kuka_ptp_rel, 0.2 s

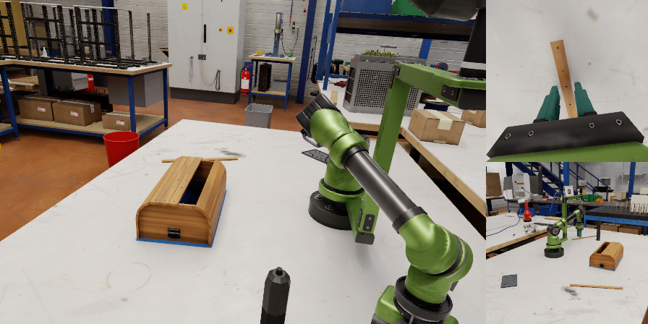R joints -62 62 58 79 -77 81 44, -39 510 32, 0 0 -100, -85 53 0, 30. Camera 163 890 493, 14 -92 -37, -98 -18 7

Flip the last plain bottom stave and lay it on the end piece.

PTP_REL {A1 0.86, A2 2.71, A3 2.00, A4 0.30, A5 -3.70, A6 0.40, A7 1.42}
